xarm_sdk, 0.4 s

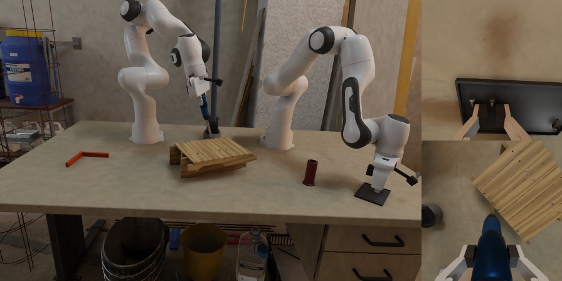R 271 -57 272, 5 27 -96, 97 -25 -2, 37. L 536 643 18, 0 0 -100, 78 -63 0, 10. Camera 1473 -35 515, -94 2 -33, 0 100 5
right.set_servo_cartesian([271.5, -56.8, 272.1, -178.8, -15.9, 75.0])
right.set_gripper_position(390)
left.set_servo_cartesian([535.6, 642.9, 17.5, -179.8, 0.0, 51.1])
left.set_gripper_position(107)

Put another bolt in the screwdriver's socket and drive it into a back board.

right.set_servo_cartesian([274.9, -42.5, 274.7, -179.1, -10.8, 75.1])
right.set_gripper_position(286)
left.set_servo_cartesian([536.5, 642.7, 15.7, -179.8, 0.0, 51.1])
